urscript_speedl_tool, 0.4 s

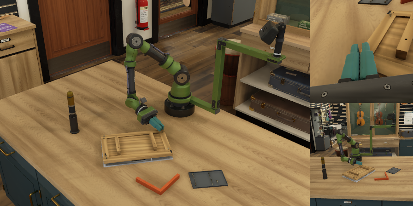R 30 998 1492, 67 28 -69, -72 2 -70, 6. Camera 1051, 0 50 87, 100 0 0

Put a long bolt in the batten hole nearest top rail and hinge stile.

speedl(in_tool([0.014, -0.001, -0.010, 0.00, 0.00, 0.00]), a=5)
rq_move(198)
